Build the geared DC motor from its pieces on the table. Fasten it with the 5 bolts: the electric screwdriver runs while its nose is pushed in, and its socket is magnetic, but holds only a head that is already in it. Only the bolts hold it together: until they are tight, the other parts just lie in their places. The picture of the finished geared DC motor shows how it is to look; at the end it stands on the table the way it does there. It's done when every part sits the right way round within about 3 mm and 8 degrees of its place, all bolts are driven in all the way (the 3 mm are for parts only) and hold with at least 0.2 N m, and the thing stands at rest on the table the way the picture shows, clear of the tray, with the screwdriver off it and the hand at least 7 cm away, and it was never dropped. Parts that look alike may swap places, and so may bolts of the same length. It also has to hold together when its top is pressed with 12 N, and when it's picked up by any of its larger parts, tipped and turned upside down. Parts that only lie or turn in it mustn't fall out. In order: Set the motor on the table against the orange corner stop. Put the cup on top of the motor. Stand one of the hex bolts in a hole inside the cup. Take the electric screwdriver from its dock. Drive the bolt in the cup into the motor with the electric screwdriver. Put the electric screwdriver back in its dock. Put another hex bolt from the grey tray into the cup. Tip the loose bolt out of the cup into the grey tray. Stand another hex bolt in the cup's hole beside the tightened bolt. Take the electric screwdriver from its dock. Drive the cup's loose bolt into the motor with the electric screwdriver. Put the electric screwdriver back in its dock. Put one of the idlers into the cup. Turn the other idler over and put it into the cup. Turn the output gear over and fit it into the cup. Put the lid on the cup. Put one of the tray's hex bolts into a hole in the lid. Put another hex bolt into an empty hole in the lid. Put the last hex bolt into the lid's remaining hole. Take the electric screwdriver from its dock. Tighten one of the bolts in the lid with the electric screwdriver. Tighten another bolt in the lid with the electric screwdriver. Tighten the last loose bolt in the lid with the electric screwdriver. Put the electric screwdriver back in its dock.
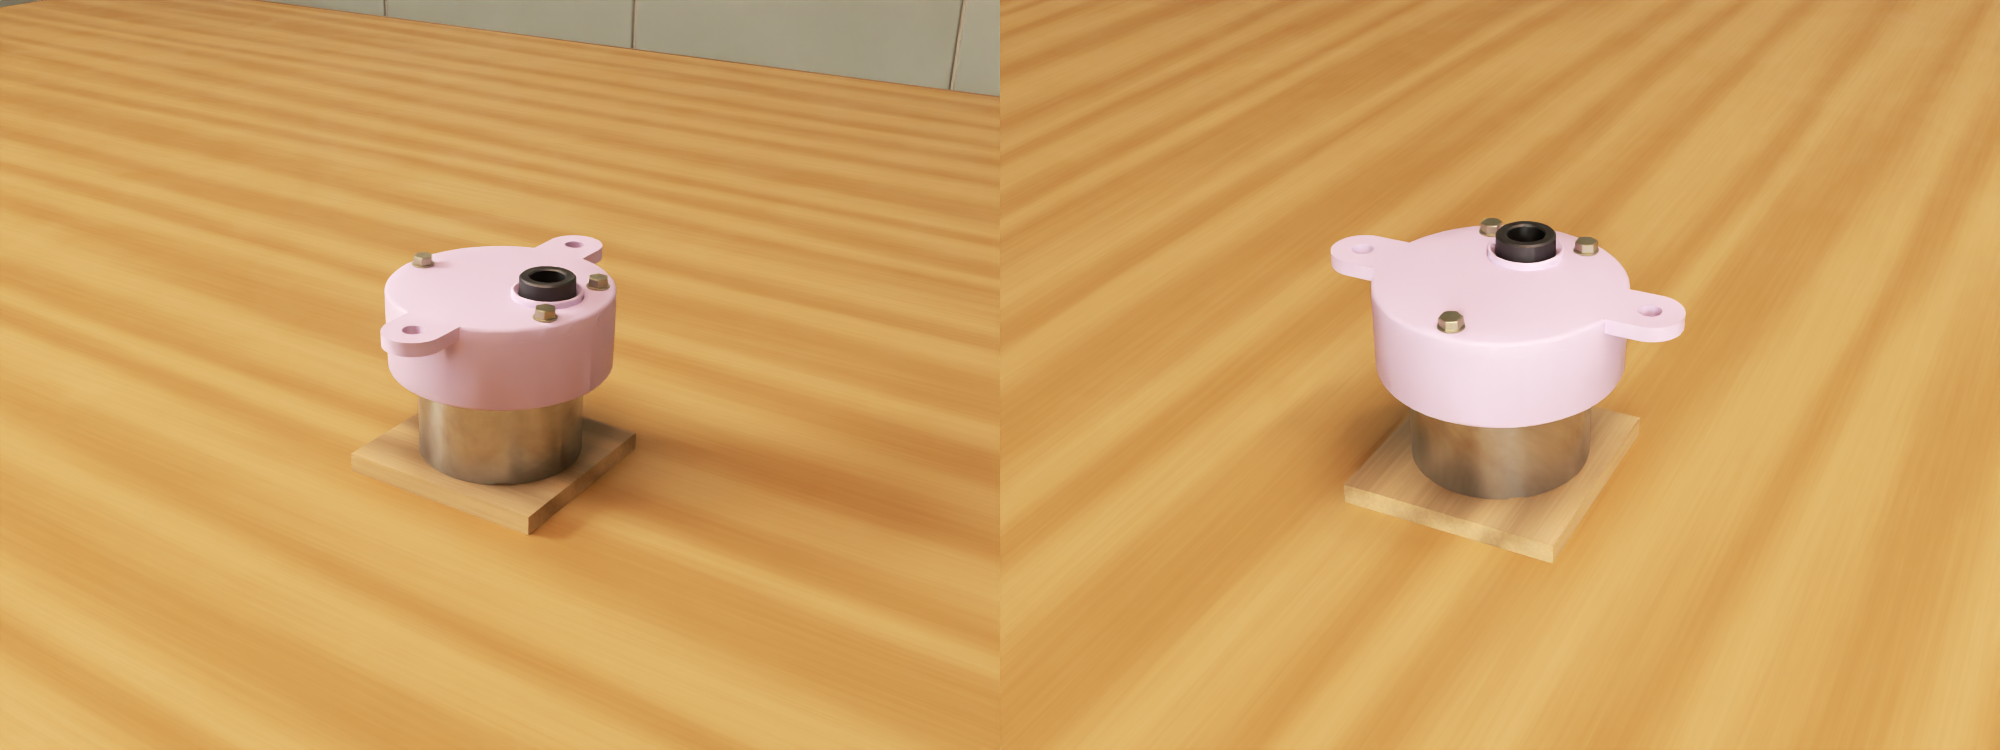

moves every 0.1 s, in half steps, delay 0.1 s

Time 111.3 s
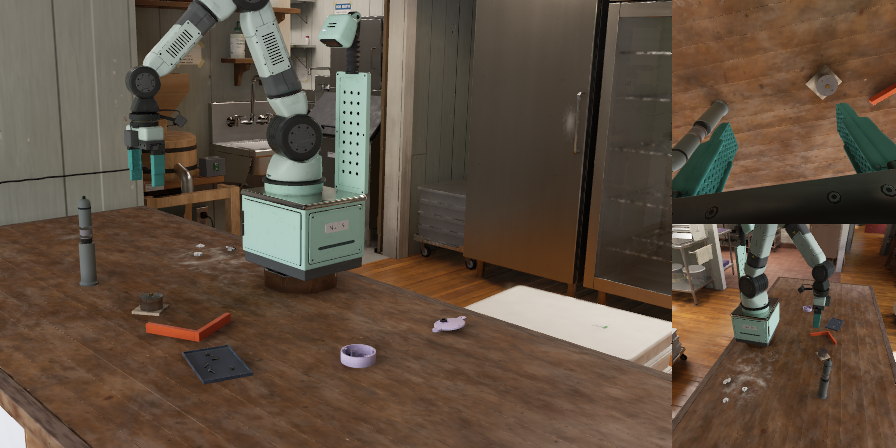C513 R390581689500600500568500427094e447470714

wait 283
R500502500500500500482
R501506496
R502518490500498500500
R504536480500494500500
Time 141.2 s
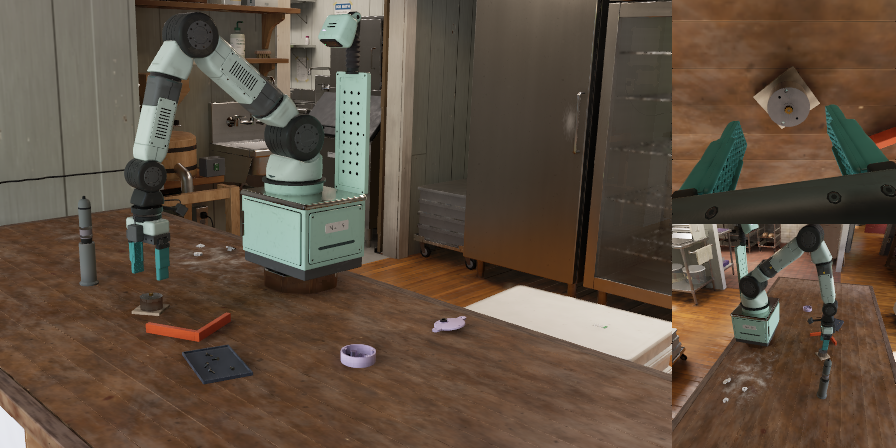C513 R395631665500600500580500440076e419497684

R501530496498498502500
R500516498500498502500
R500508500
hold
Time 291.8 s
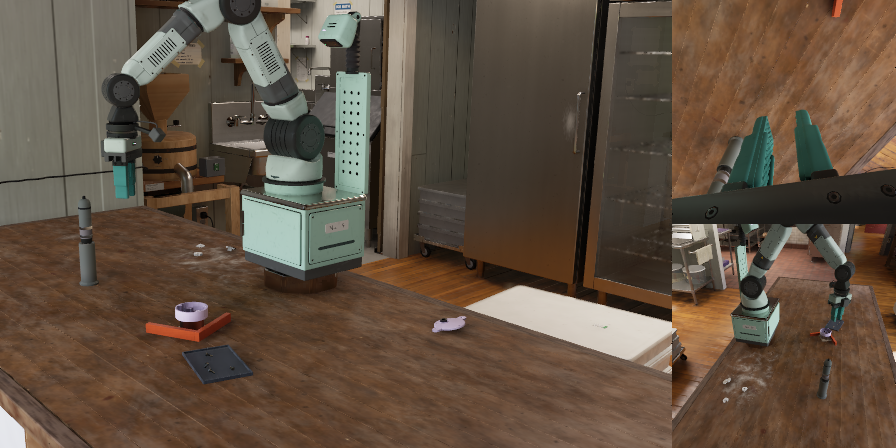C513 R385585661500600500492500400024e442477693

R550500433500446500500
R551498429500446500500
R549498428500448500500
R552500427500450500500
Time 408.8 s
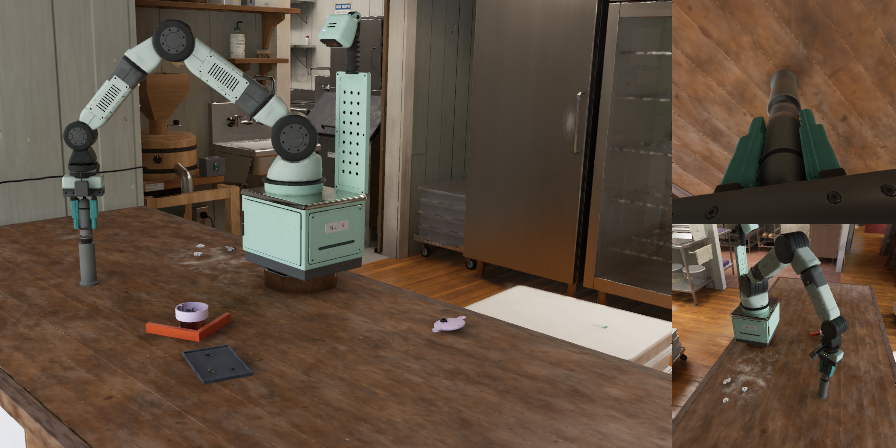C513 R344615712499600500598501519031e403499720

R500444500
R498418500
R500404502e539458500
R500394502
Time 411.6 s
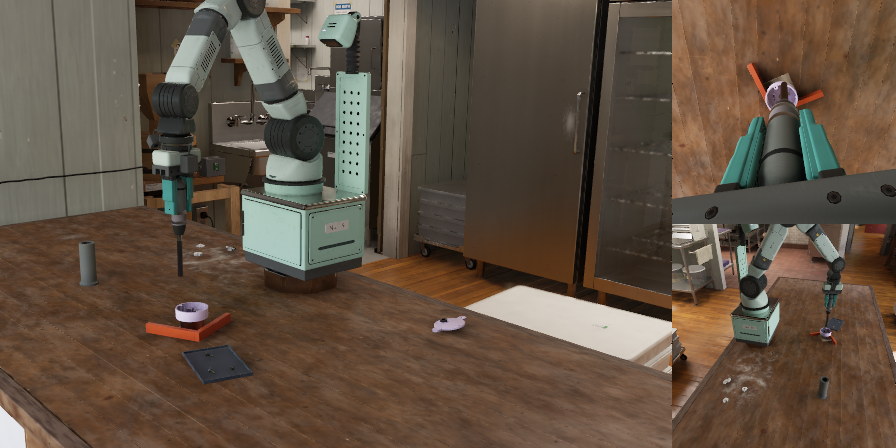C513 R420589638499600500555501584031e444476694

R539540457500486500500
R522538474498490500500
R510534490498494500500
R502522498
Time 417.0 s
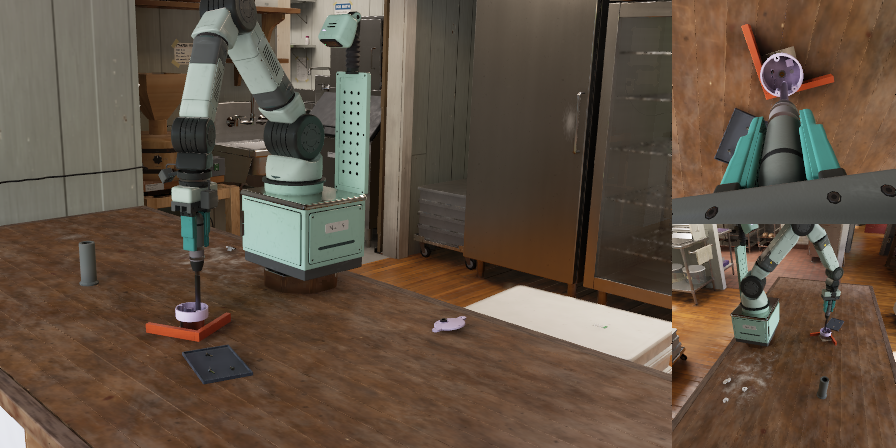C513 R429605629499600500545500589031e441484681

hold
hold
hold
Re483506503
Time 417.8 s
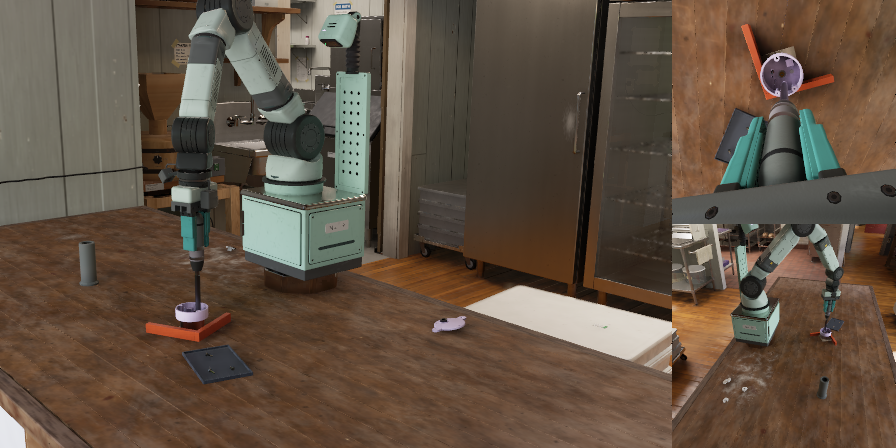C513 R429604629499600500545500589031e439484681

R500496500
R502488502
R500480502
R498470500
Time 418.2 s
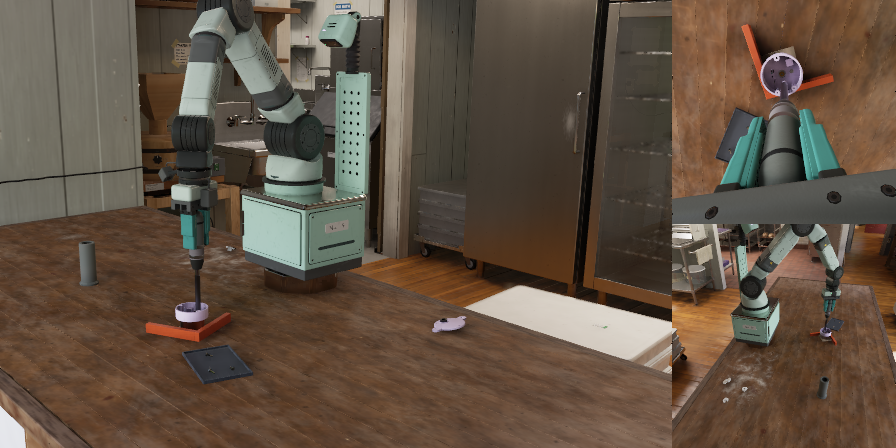C513 R429604629499600500545500589031e439484682

R491472496
R485482493
R479490492
R479494492
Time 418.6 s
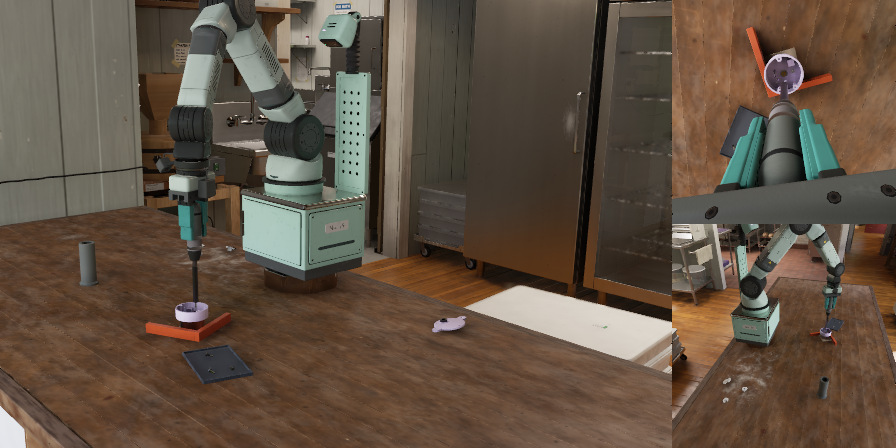C513 R428599628499600500545500589031e440482685

R483498494
R489500494500500502500
R495500497
hold
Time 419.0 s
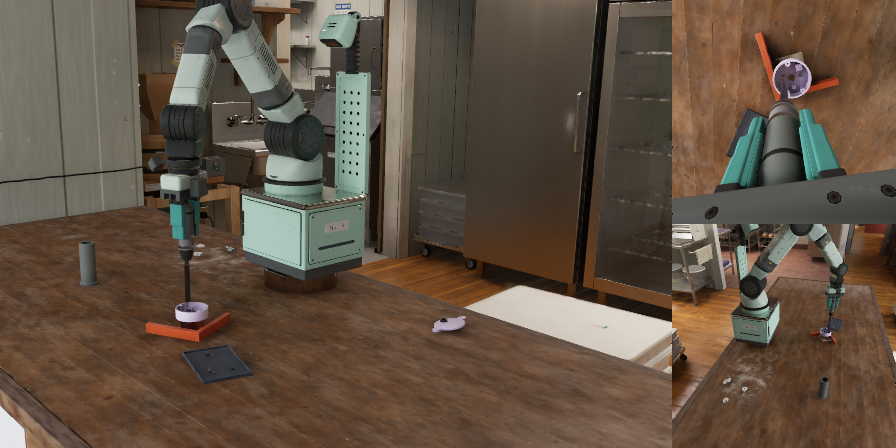C513 R424598627499600500545500589031e438483684

R498498500
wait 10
R500500500
R500508500
R500526500
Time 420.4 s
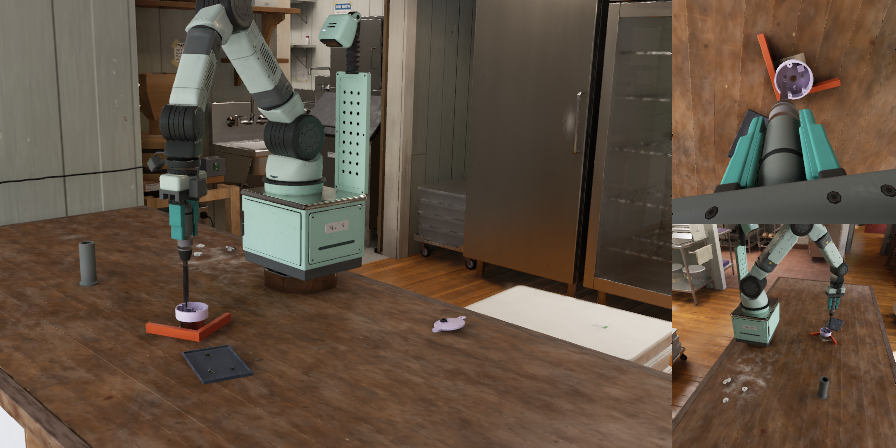C513 R424598627499600500545500589031e438483684

R500532498500500498500
R502520500
hold
R500498500
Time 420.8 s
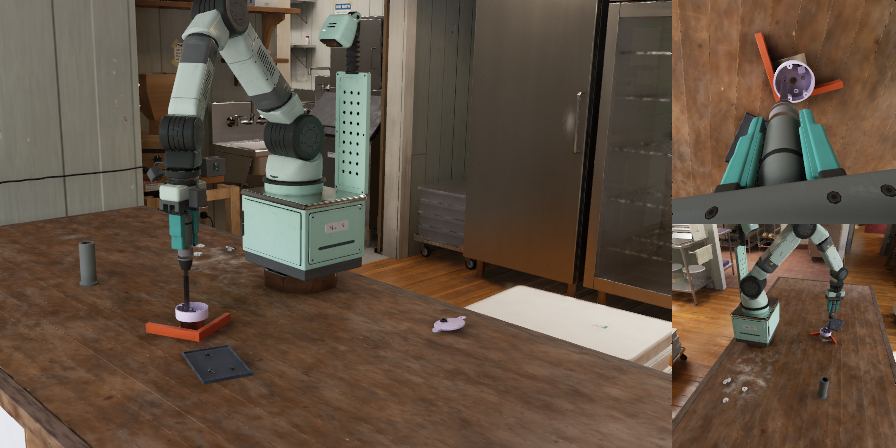C513 R424604626499600501545500589031e436486681

hold
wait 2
R500502500
R500508500
R500508500
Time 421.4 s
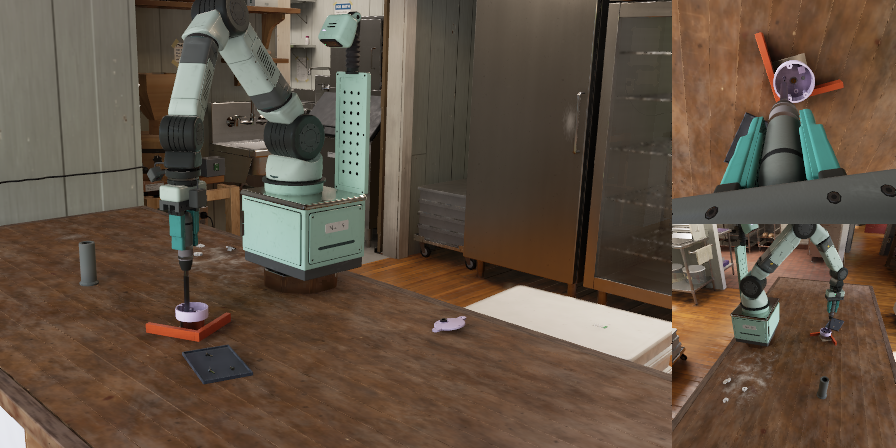C513 R424604626499600500545500589031e436486681

R500506500
hold
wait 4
R500498500
R502494500
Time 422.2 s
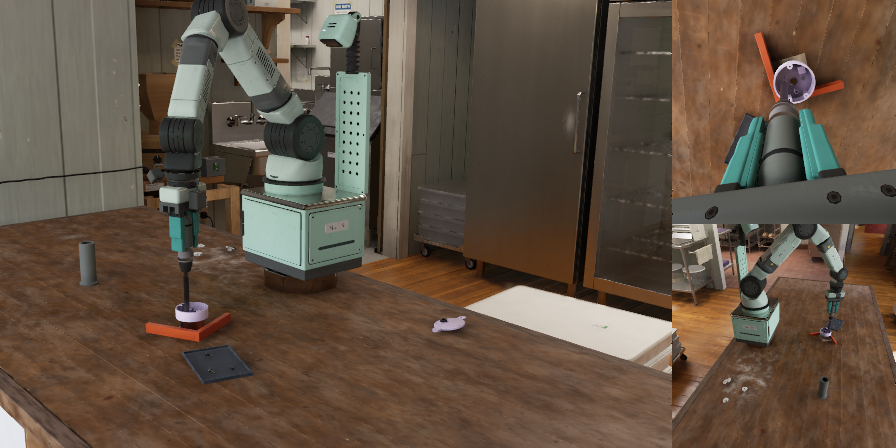C513 R424604626499600501545500589031e436486681

R502496498
R500496498
hold
hold
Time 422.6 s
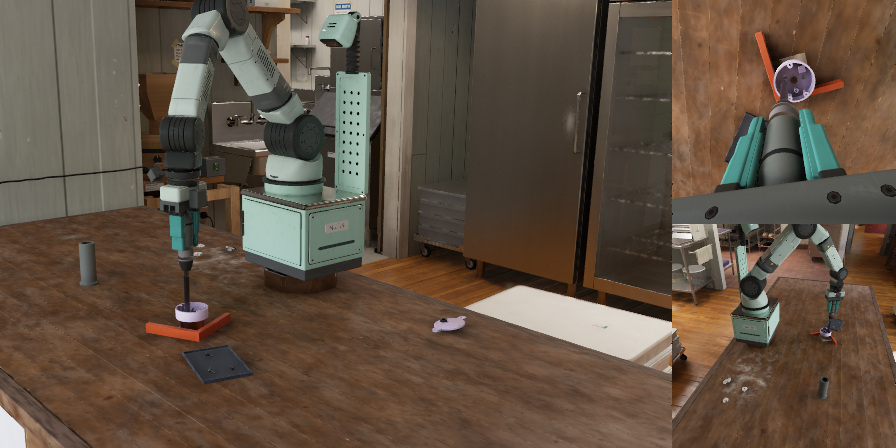C513 R424604626499600500545500589031e436486681

hold
hold
R500498502
R499500504498500500500
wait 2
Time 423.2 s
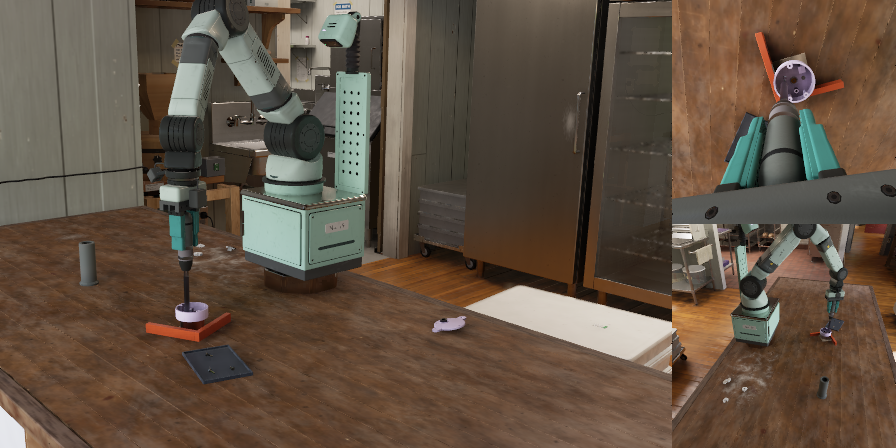C513 R424604627500600500545501589031e436486681

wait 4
R500500500
R500504500
R500508500
hold
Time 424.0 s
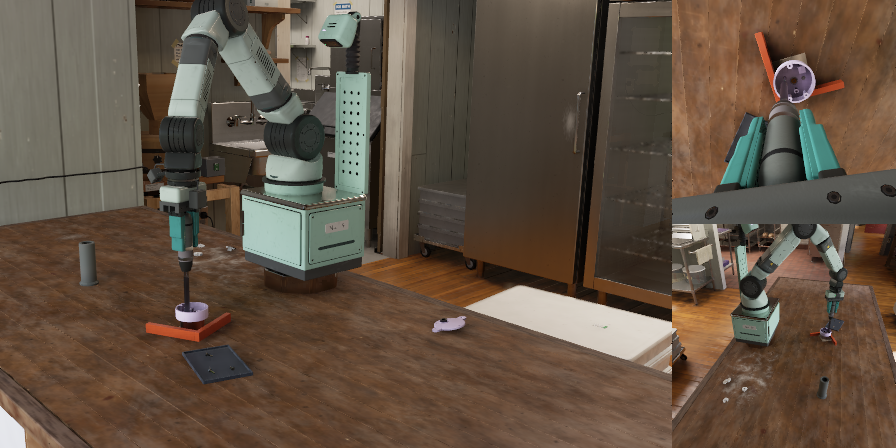C513 R424604627500600500545501589031e436486681

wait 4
R500500500
R500502500
R500506500
R500508500
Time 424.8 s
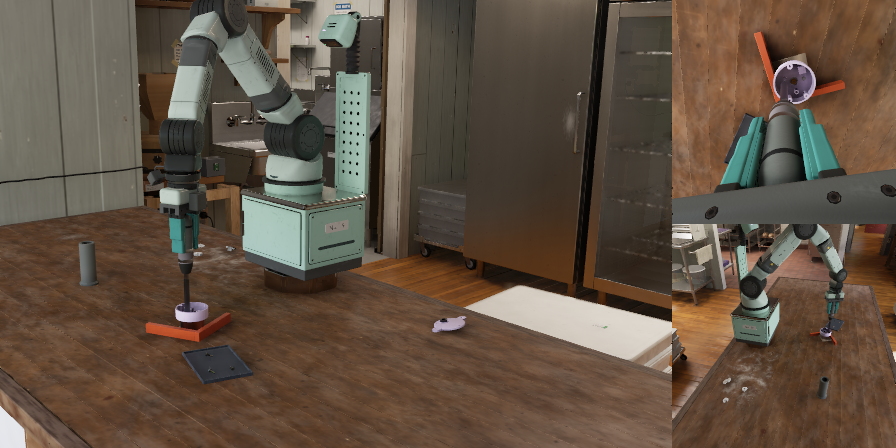C513 R424605627500600499545501589031e435487681

R500508500
hold
hold
hold
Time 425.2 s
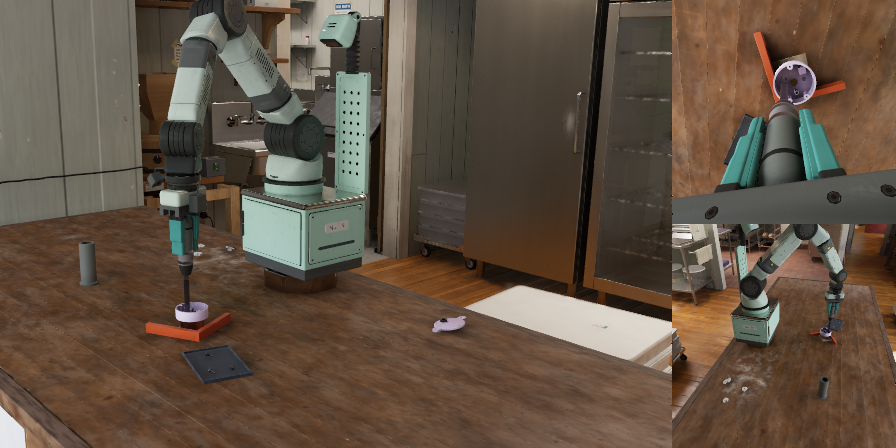C513 R424606626500600500545500589031e435487680

R500506500
hold
hold
hold
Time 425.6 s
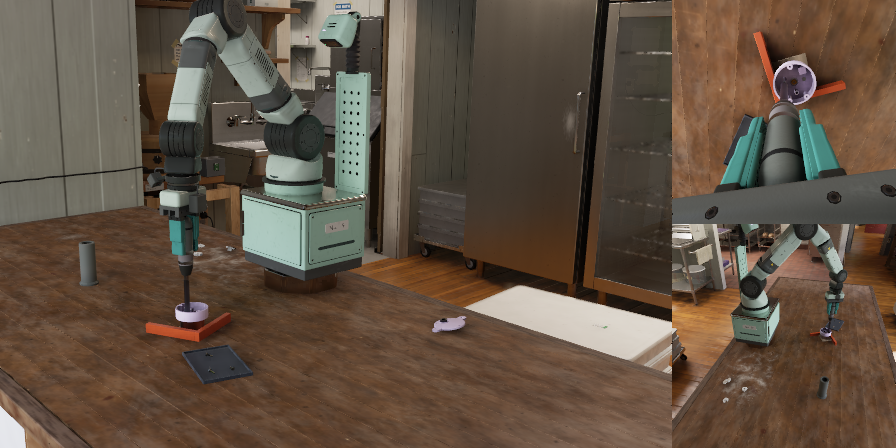C513 R424606626500600500545500589031e435487680

R500506502
hold
R500506500
R500506500
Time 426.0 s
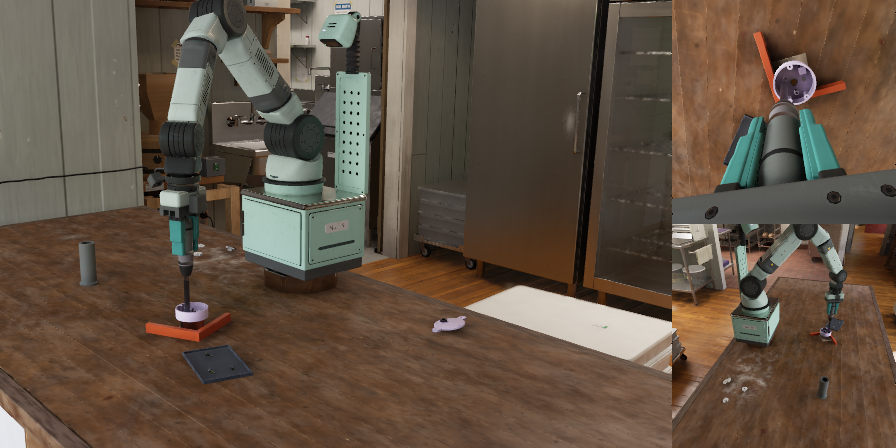C513 R424606627500600500545500589031e435487680

hold
hold
hold
hold
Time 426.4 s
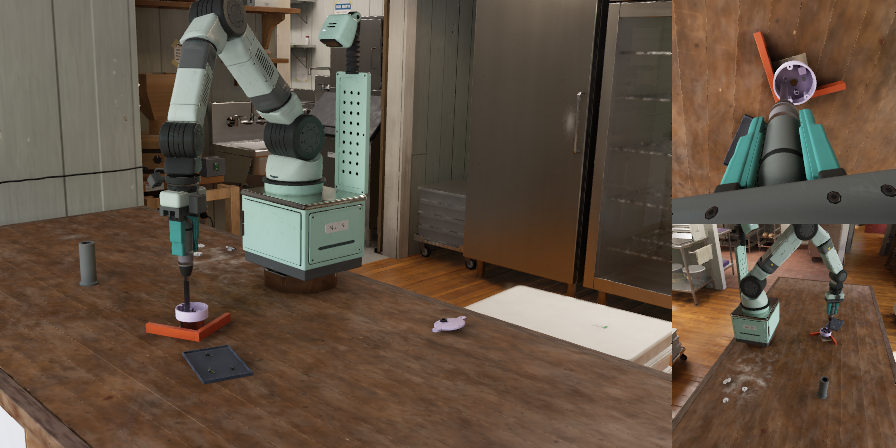C513 R424607626500600500545500589031e435487680

R500506500
hold
hold
hold
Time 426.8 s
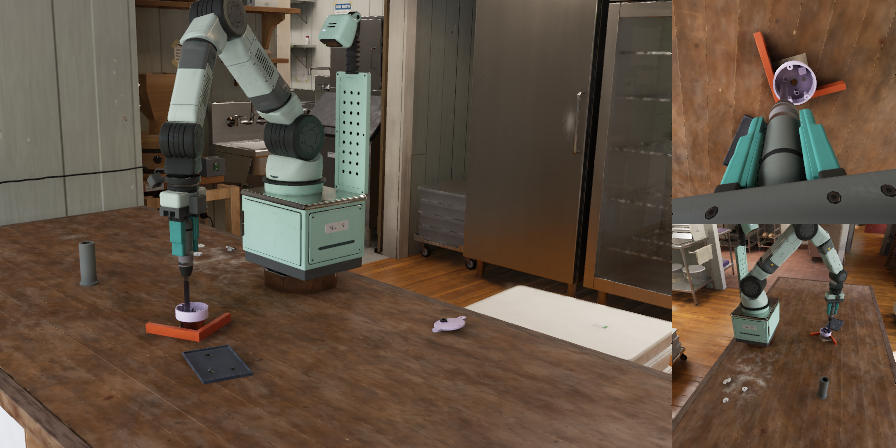C513 R424607626500600500545500589031e435487680

hold
Re489504502
hold
R500508502
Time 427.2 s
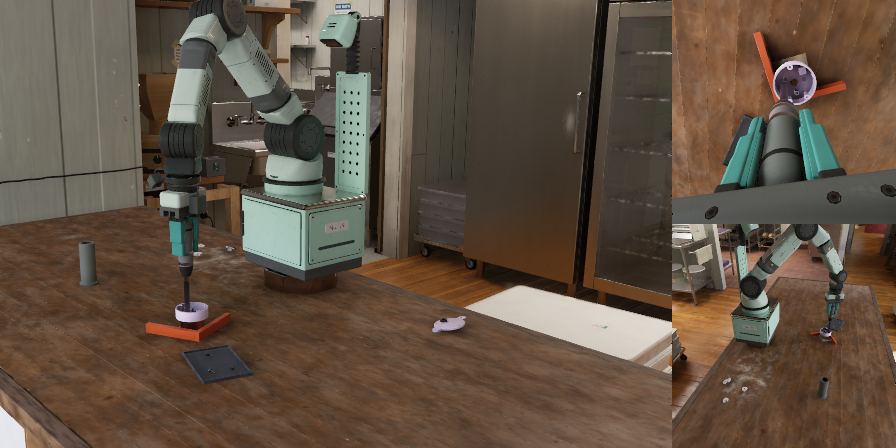C513 R424607626500600500545500589031e434488680

R500510502
R500510502
R500510500
R500512500
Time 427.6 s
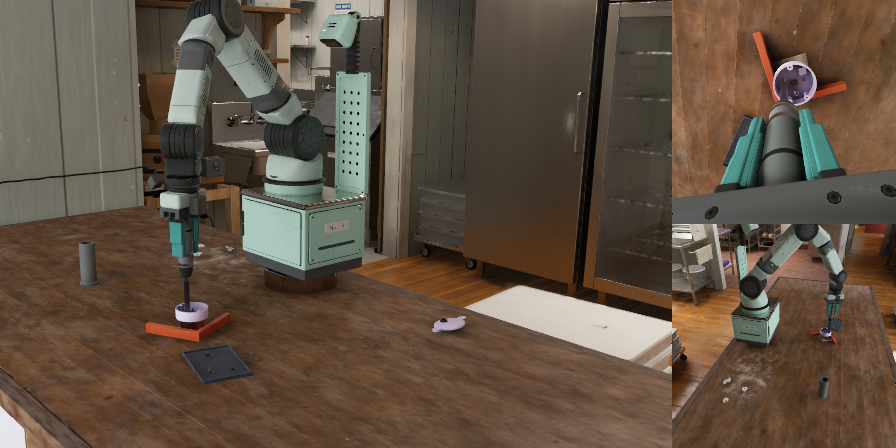C513 R424607626500600500545500589031e434488680

hold
R500512502
hold
R500512502
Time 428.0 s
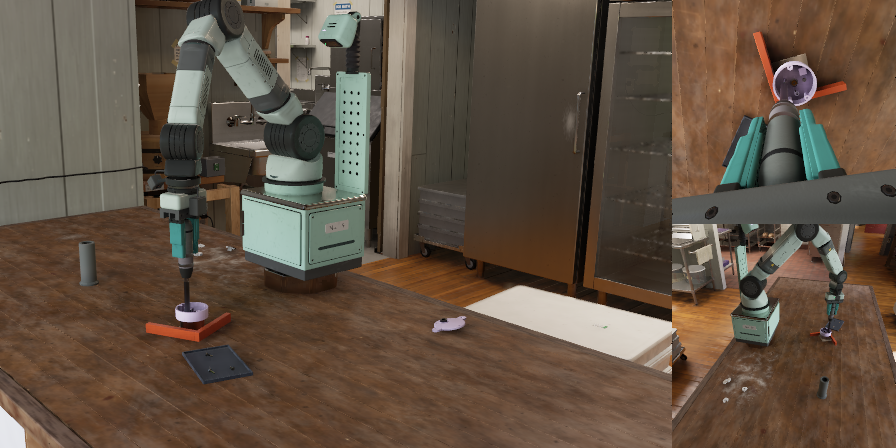C513 R424608626500600500545500589031e434488680

hold
R500514502
hold
hold
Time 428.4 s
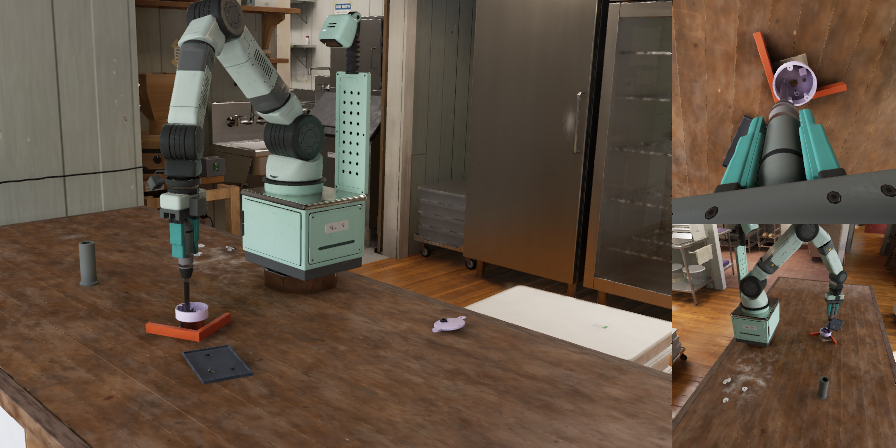C513 R424608626500600500544500590031e434488680

hold
hold
hold
hold
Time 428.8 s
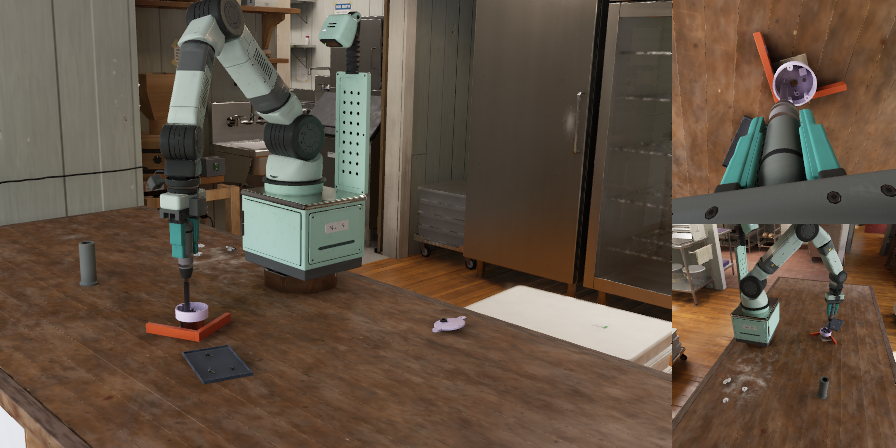C513 R424608626500600500545500589031e434488680

hold
hold
hold
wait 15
Re488508498
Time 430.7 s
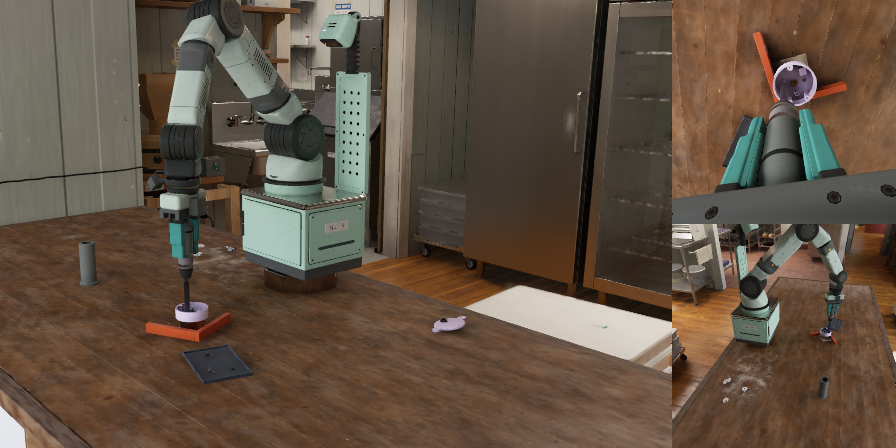C513 R424608626500600500545500589031e434488680

hold
R498510498502500500500
R496506491509500498500
R492504480515500495500
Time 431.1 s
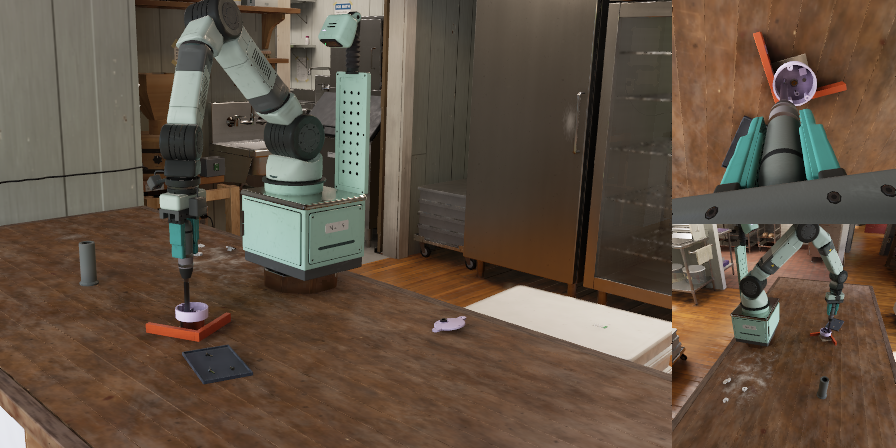C513 R424608626500600502545499590031e432489680

R488506471524500491500
R487510465529500490500
R483516462533500488500
R486516467529500490500
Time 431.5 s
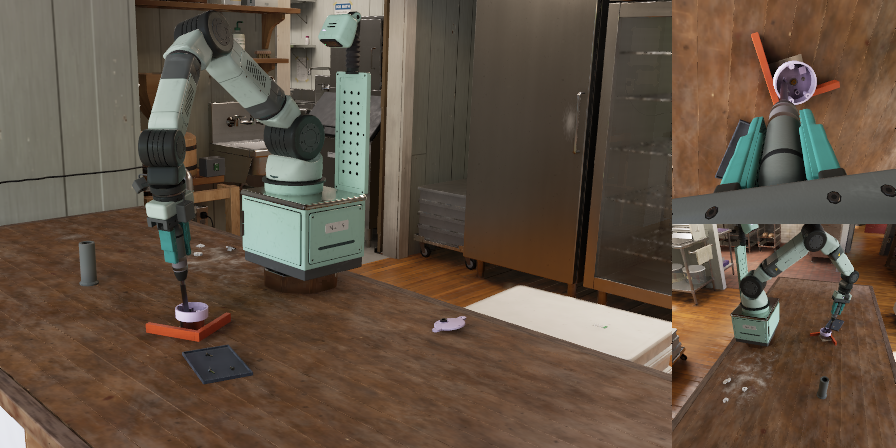C513 R421608619507598520544479587031e428498672

R490516480520500492500
R494506489509500496500
R497496495
R498482500
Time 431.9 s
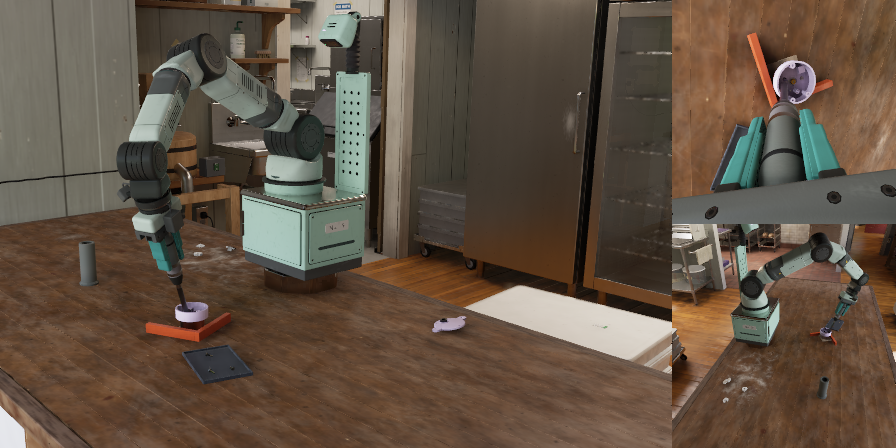C513 R419609615513593533542465584031e426510663

R498468498500500502500
R501460504495500503500
R507460516484500507500
R510466529473500511500
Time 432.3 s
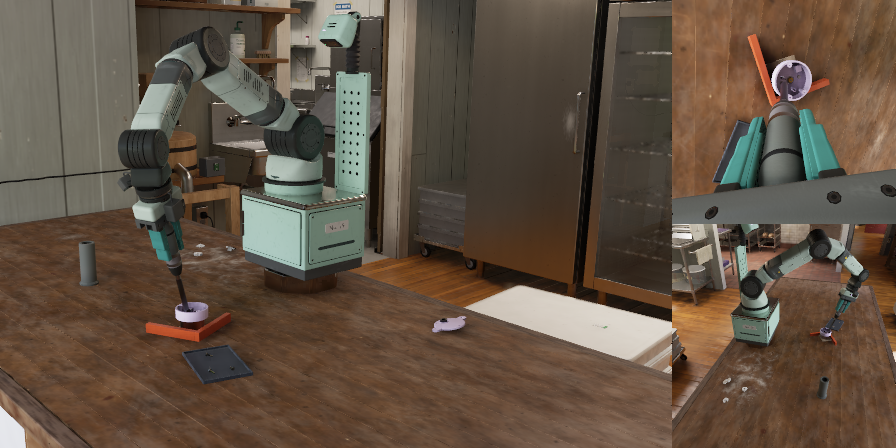C513 R419603616511595530543468585031e427507665

R516474534467500512500
R517482538467500512500
R515488538469500512500
R510494529478500508500
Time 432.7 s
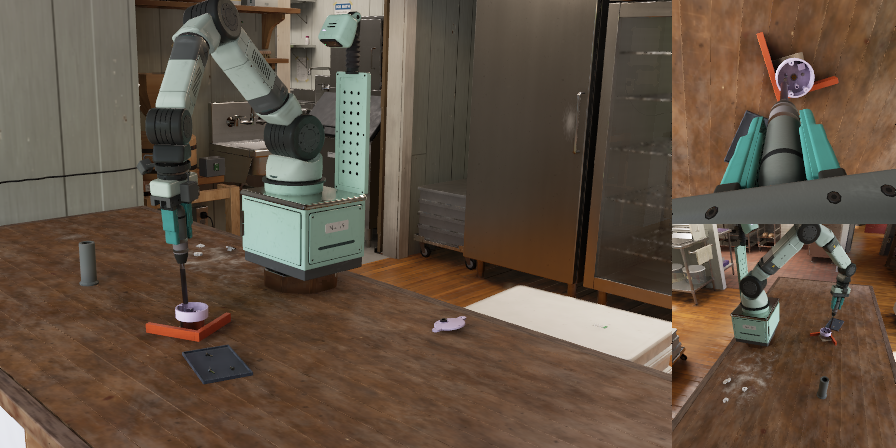C513 R422598623502600507545493589031e432490679

R505496513
R502498502498500500500
hold
hold
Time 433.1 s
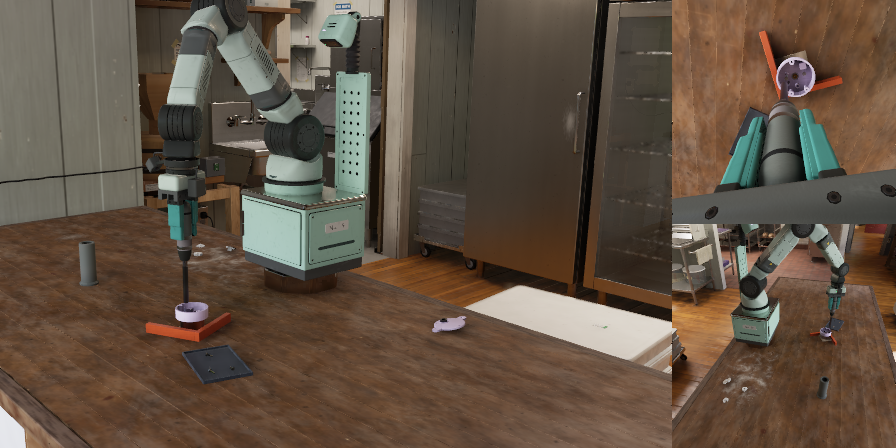C513 R424598626500600500545501589031e435484685

R500498500
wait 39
R498498502
R495498505500502500500
R486494518500506500500
R473490533500510500500
R457486550500516500500
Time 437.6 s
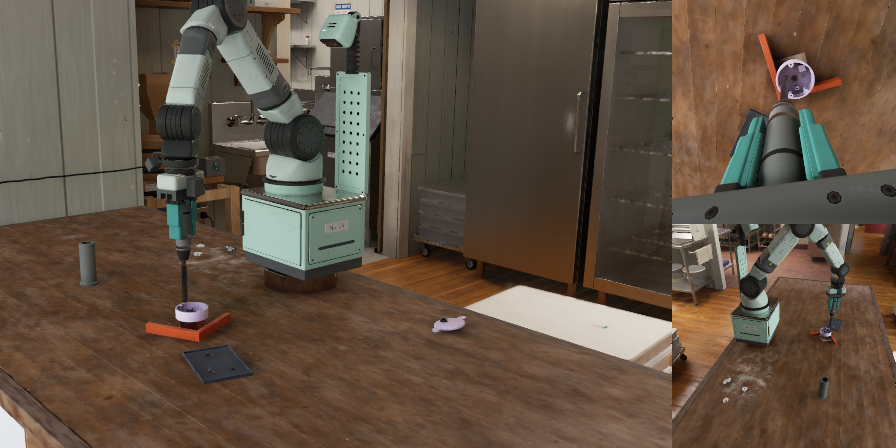C513 R422598627500600500546500589031e435484686

R444482566500520500500
R434478574500524500500
R431476580502524500500
R433476578502524500500
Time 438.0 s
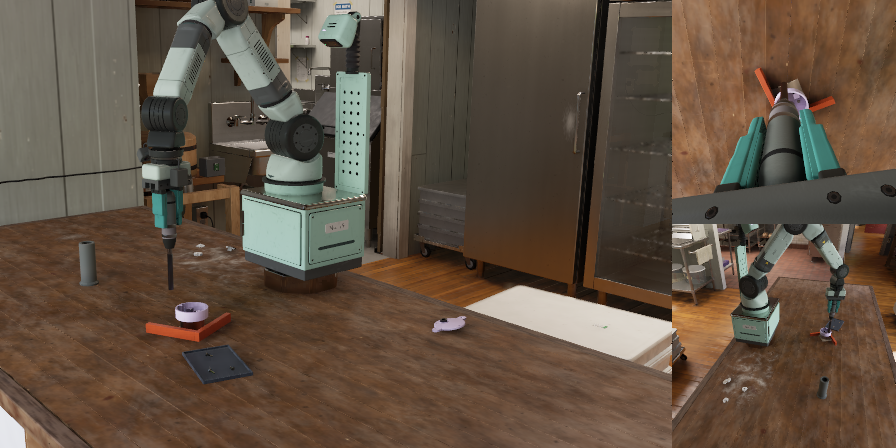C513 R411594640500600499558501581031e434480695

R433478578502524500500
R434478574500524500500
R432476572500524500500
R431476570500524502500
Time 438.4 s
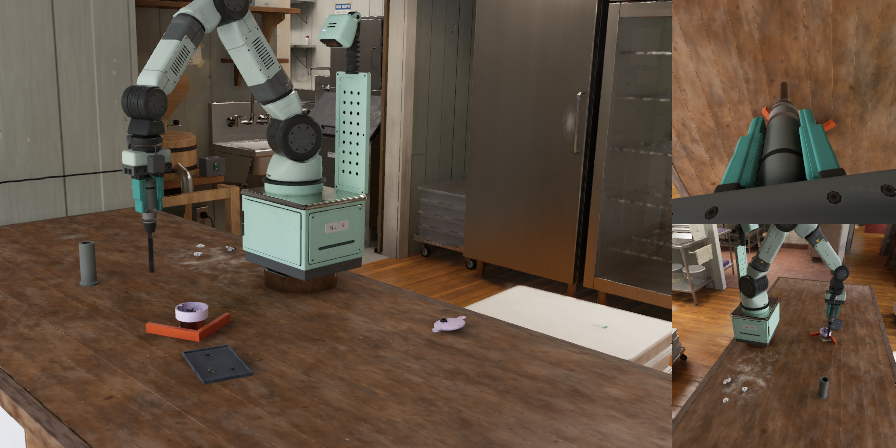C513 R399591654500600500570500572031e433477705

R428476571502524500500
R429476569502522500500
R425474568500520500500
R424476570500520500500
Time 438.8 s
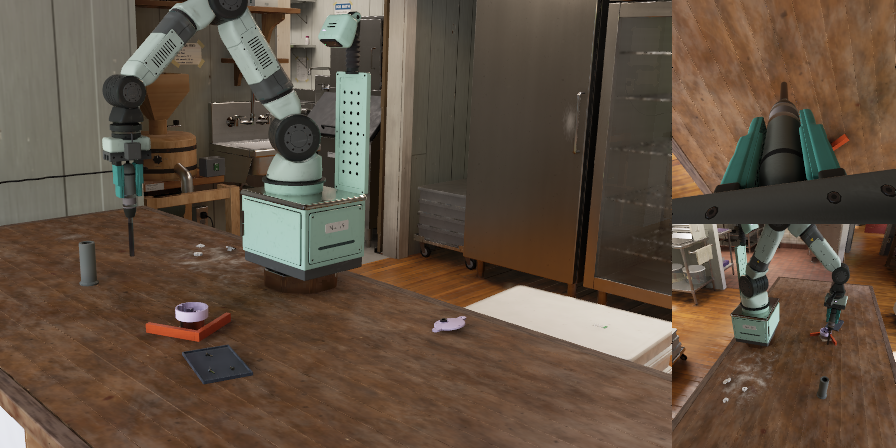C513 R382585671500600501582500557031e432476712

R426480573500522500500
R431486570500520500500
R428486571502520502500
R428486575502520502500
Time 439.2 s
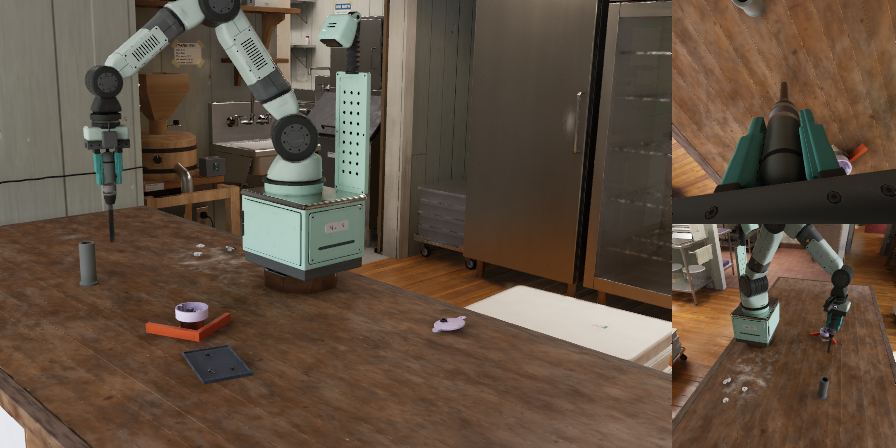C513 R367581686500600500590500544031e428478718

R429490577500522500500
R429496579500522500500
R431508576500520500500
R442532564500518500500
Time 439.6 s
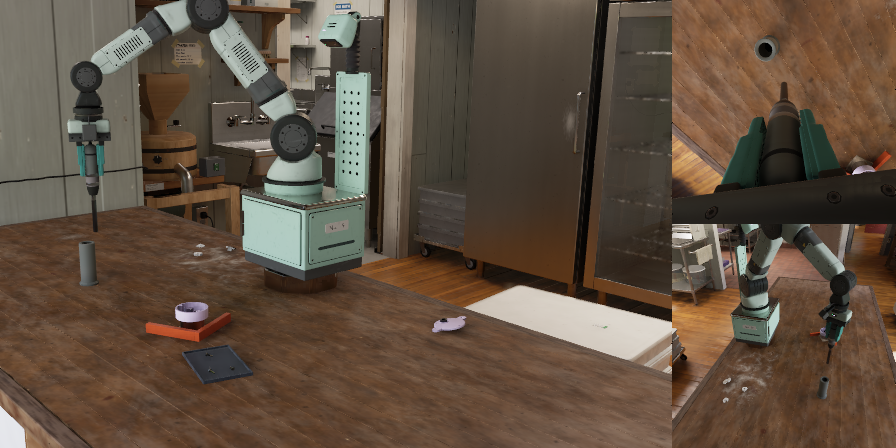C513 R352579702500600501596500529031e421482723

R467566540500514500500
R488592518502508502500
R499602506
R500594498500500500500
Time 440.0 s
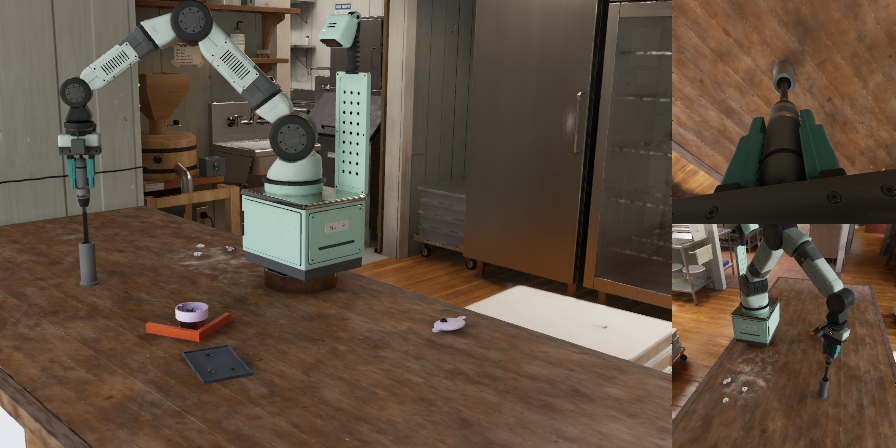C513 R344589712500600501598500520031e412489726

R503584496
R503562496
R500534498
R498514500
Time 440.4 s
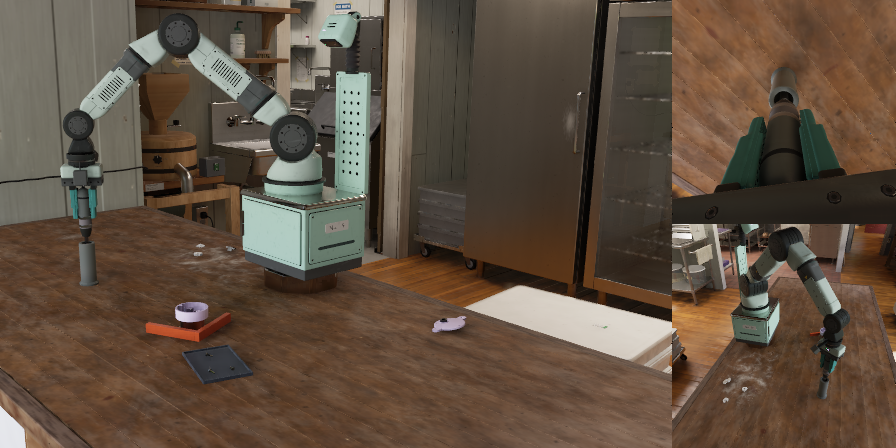C513 R344609712500600501598500519031e404497725

hold
hold
hold
hold
hold
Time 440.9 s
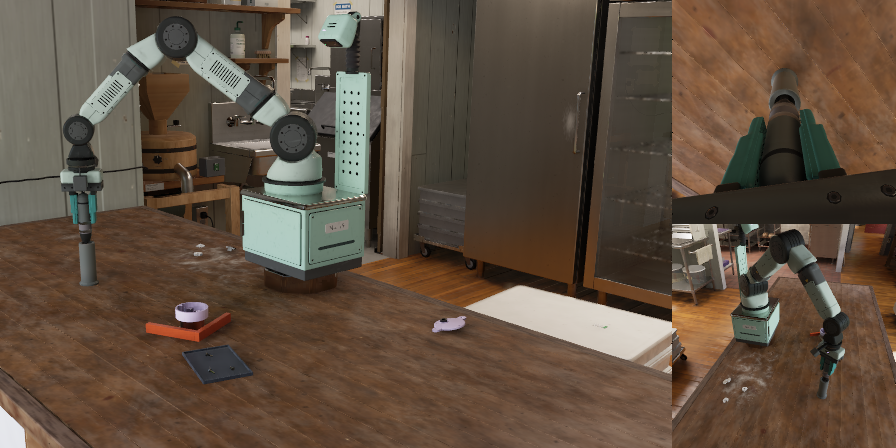C513 R344611712500600501598500519031e403498725

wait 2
R500504500
R500514500
R500522500
R500516500
R500506498
